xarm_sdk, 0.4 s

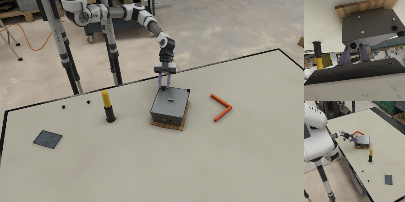R 653 324 111, 73 -35 -59, 43 90 0, 30. Base. Camera 1526 21 954, -67 18 -72, 30 95 -4
arm.set_servo_cartesian([653.1, 324.3, 110.7, -179.9, 53.8, 154.7])
arm.set_gripper_position(231)
base.move(0.0, 0.0, 0.0)

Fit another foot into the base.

arm.set_servo_cartesian([657.1, 322.7, 115.4, -180.1, 33.4, 154.6])
base.move(0.0, 0.2, 0.0)
